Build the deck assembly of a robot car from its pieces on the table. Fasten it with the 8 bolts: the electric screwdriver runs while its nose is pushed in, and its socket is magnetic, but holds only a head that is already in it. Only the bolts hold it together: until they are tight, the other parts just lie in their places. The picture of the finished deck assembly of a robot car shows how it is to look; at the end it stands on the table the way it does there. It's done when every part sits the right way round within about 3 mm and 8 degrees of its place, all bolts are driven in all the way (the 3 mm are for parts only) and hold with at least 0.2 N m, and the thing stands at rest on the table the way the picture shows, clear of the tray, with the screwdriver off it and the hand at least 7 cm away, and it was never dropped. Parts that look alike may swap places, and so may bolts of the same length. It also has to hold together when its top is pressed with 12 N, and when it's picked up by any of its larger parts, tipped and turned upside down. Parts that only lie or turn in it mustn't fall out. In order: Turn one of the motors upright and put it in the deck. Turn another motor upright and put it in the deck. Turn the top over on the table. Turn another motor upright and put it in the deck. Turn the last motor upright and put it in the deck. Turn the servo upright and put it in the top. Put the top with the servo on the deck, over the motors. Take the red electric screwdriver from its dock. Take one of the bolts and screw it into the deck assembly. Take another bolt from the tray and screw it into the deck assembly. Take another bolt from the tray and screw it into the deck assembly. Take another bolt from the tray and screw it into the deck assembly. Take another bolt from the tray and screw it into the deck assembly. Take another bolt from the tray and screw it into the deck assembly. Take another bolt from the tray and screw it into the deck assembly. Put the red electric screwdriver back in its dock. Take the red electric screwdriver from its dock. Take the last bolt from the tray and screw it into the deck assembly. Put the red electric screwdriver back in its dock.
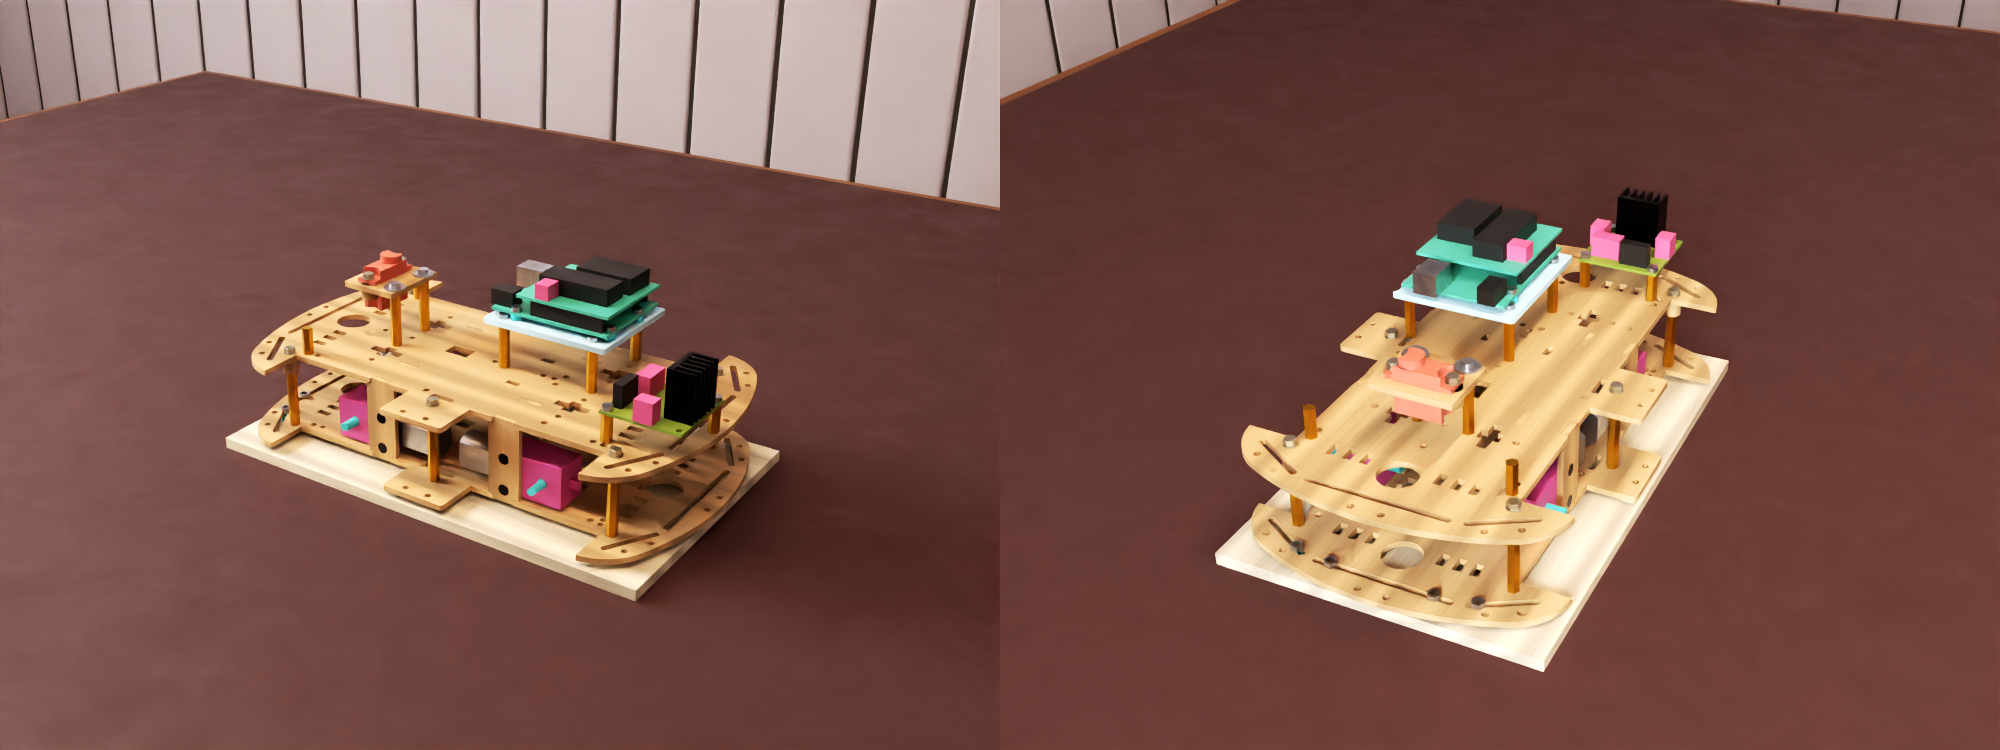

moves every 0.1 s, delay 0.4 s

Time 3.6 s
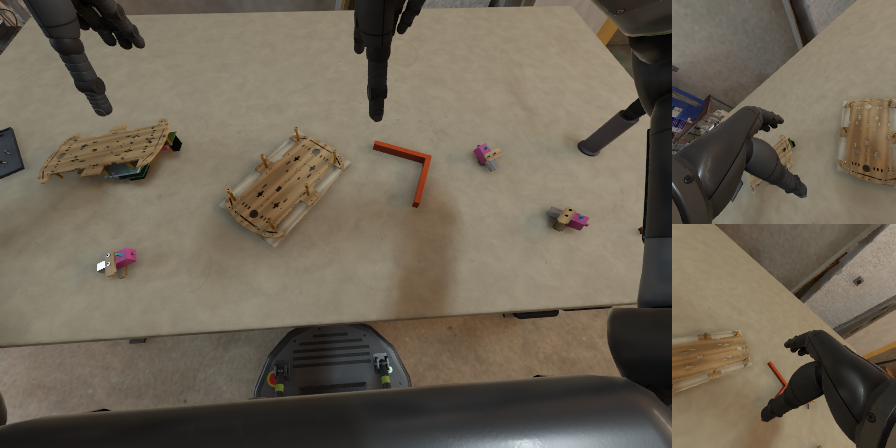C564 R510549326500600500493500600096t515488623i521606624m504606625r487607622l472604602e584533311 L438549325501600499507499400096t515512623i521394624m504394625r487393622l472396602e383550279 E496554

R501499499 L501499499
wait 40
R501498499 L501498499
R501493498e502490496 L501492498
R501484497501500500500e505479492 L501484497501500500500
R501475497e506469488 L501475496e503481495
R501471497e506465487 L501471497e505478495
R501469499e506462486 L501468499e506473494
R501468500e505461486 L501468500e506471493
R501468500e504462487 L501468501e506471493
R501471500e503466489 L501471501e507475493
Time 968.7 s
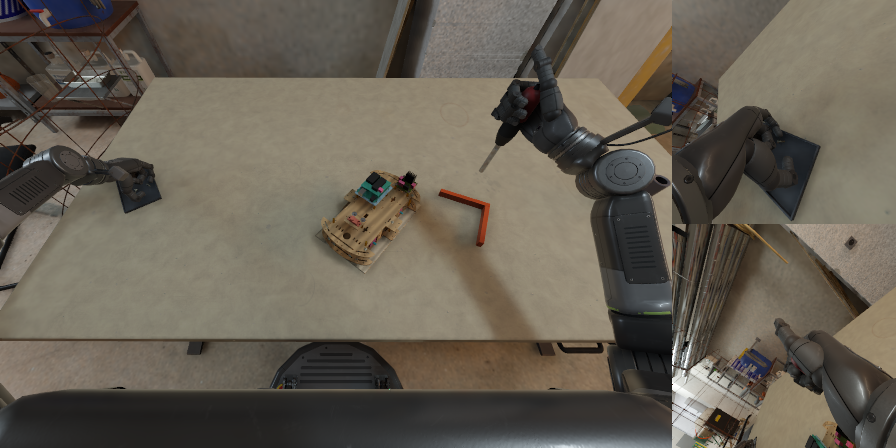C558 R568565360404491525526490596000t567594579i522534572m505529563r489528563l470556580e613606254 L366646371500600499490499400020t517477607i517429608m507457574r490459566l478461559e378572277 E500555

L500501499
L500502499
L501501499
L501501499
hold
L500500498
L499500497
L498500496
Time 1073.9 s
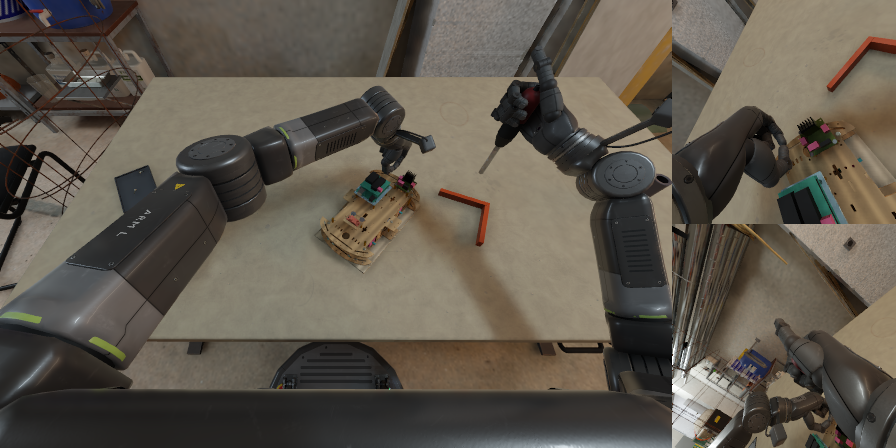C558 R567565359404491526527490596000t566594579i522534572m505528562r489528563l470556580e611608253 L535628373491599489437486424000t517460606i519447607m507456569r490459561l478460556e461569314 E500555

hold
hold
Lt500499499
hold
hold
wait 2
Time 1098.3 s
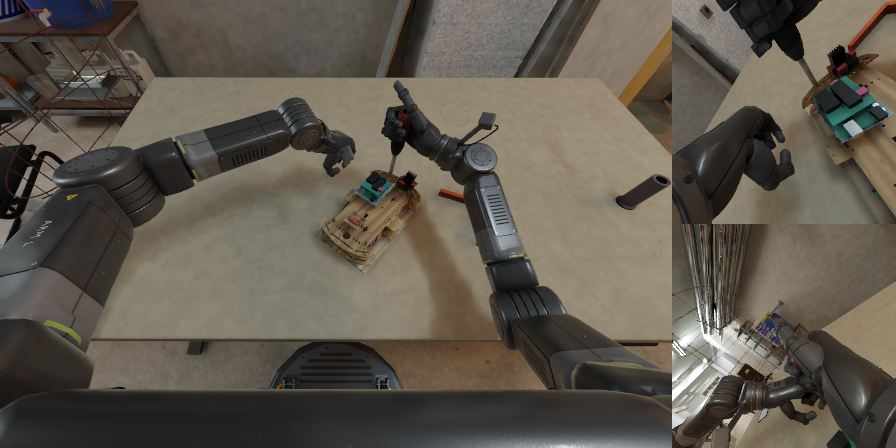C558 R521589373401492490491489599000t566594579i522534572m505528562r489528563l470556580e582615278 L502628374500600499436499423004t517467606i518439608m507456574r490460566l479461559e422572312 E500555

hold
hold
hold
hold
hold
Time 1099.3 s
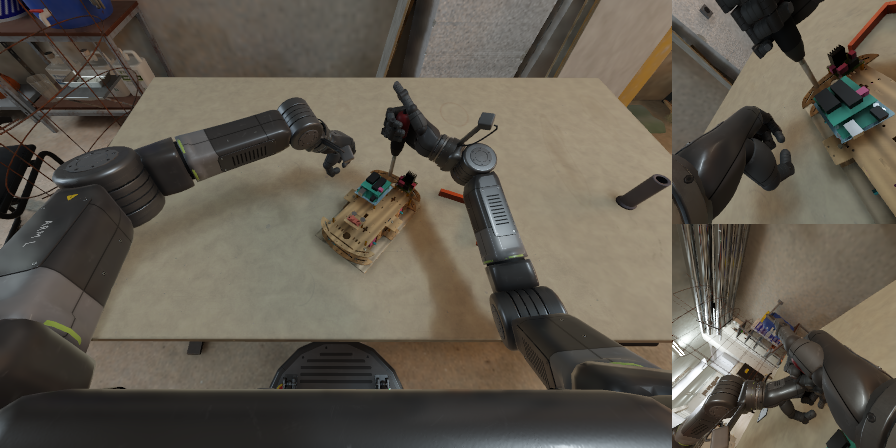C558 R521589373401492490491489599000t566594579i522534572m505528562r489528563l470556580e582615278 L502628374500600499436499423004t517467606i518439608m507456574r490460566l479461559e422572311 E500555

R499494499
R500487499
R500480499
R500482498
hold
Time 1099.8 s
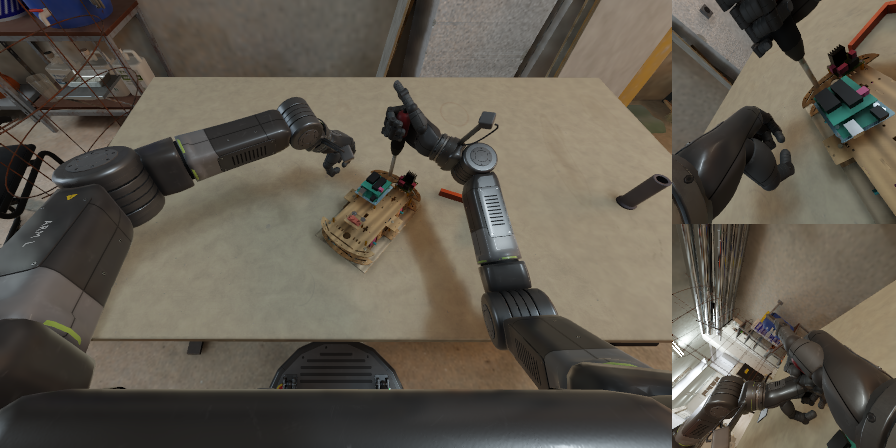C558 R521588373401492490491490599000t566594579i522534572m505528562r489528563l470556580e578616278 L502628374500600499436499423004t517467606i518439608m507456574r490460566l479461559e422572311 E500555

hold
hold
hold
R499498499
hold
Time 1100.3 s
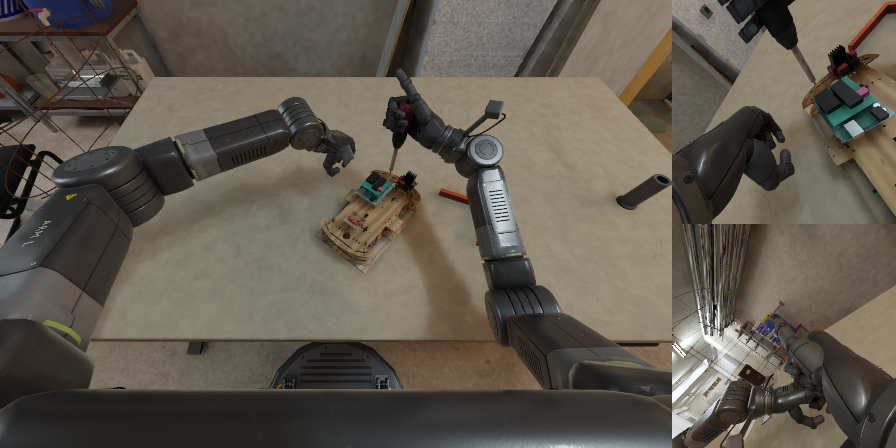C558 R521583372401491490491490599000t566594579i522534572m505528562r489528563l470556580e580615279 L502628373500600499436499423004t517467606i518439608m507456574r490460566l479461559e422572311 E500555

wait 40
R499491497 L495496494500502500500
R497479495 L488493486500504500500
R493467490 L478490477501508500500
R488461484 L470490469500510500500
R482462477 L466490465500512500500
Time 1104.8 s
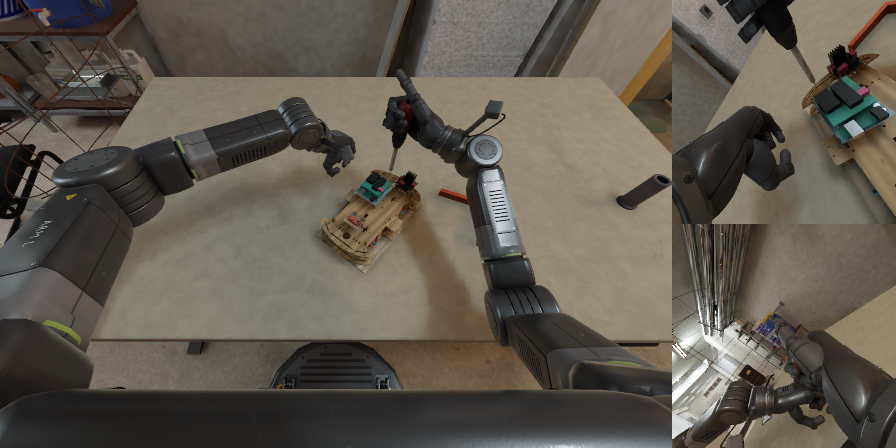C558 R521583372401491490491490599000t566594579i522534572m505528562r489528563l470556580e579615279 L502628373500600499436499423004t517467606i518439608m507456574r490460566l479461559e422572311 E500555

R477469469 L466490465499512500500
R473481464 L467489466499513500500
R472490461 L468488468499512500500e464488478
R471496459500500500500 L473488472500511500500
R472498458 L479491478500508500500
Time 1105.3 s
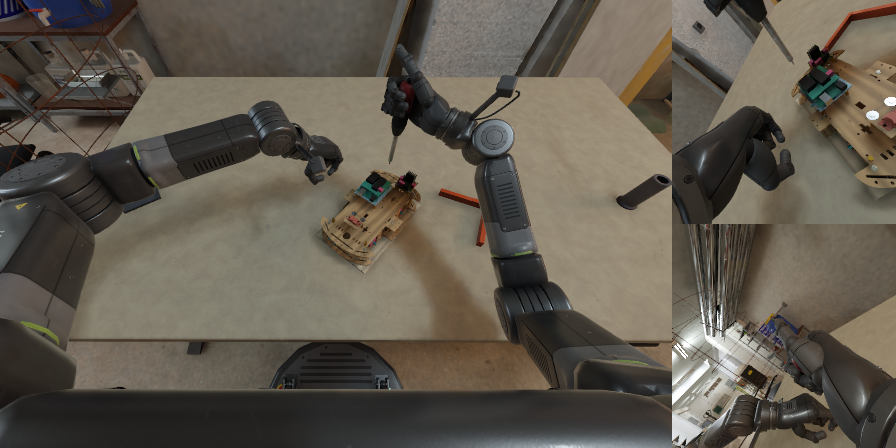C558 R517568367401491490491489599000t566594579i522534572m505528562r489528563l470556580e584613279 L491624362499600500426500432004t517467606i518439608m507456574r490460566l479461559e407570305 E500555

R472499458 L488494486499505500500
R473498459 L495497494
R477507466
R484521476 L500499500500500500500
R492528487
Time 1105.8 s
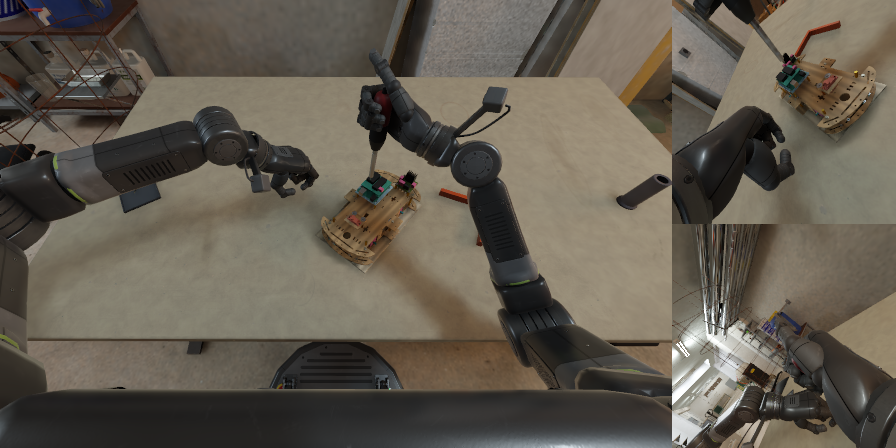C558 R503563347401491491492490599000t566594579i522534572m505528562r489528563l470556580e585617272 L477619348499600500415500448004t517467606i518439608m507456574r490460566l479461559e390566295 E500555

R498523494
R500514498
hold
hold
hold
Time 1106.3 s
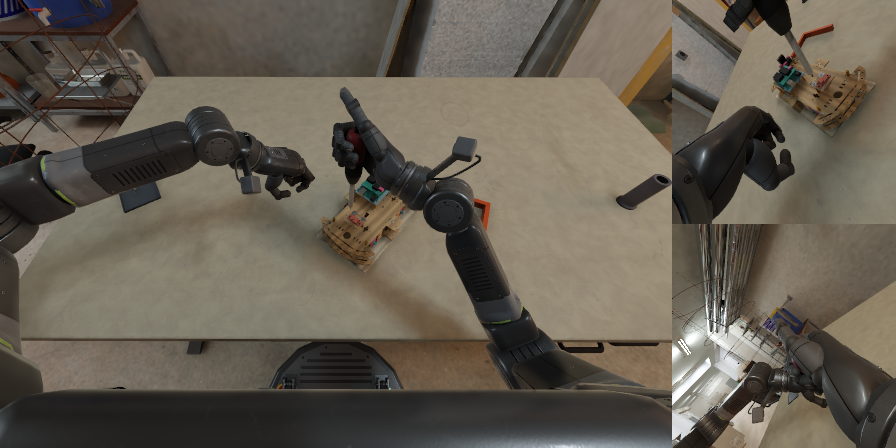C558 R493570333401491491492490599000t566594579i522534572m505528562r489528563l470556580e581623261 L475619346499600500414499449004t517467606i518439608m507456574r490460566l479461559e389565294 E500555

R501499499
hold
hold
hold
R500498499500501499500
hold
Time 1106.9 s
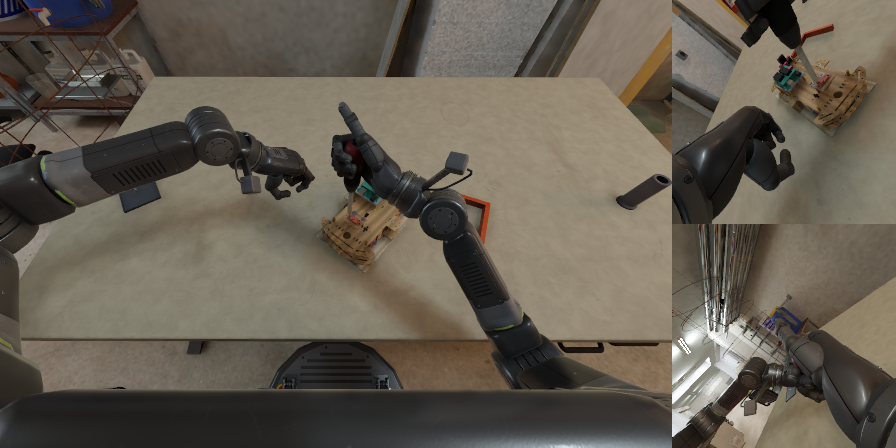C558 R493574333401491490491490599000t566594579i522534572m505528562r489528563l470556580e583624259 L475619346499600500414499449004t517467606i518439608m507456574r490460566l479461559e389565294 E500555

hold
hold
R501499499
hold
hold
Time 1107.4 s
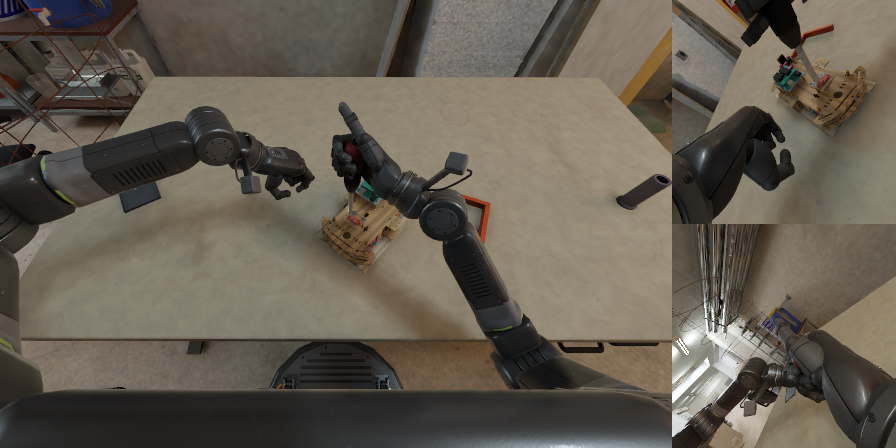C558 R493574333401491491492490599000t566594579i522534572m505528562r489528563l470556580e582624259 L475619346499600500414499449004t517467606i518439608m507456574r490460566l479461559e389565294 E500555

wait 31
R500499499
R500501499
R500502500
R501503500
R501502499
hold
R500500499
R500500499
hold
